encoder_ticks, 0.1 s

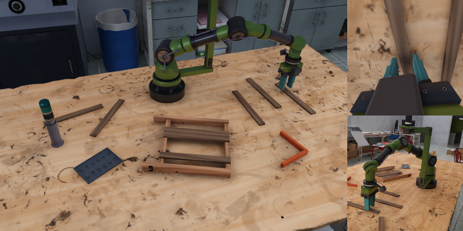R joints -59 61 34 60 -55 79 63, 150 544 28, 1 0 -100, 9 -100 0, 36. Camera 1163 -335 857, -74 23 -64, 30 95 0
1380,2745,2430,2729,1426,2951,2761,36

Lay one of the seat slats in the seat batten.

1380,2756,2428,2730,1428,2937,2767,34
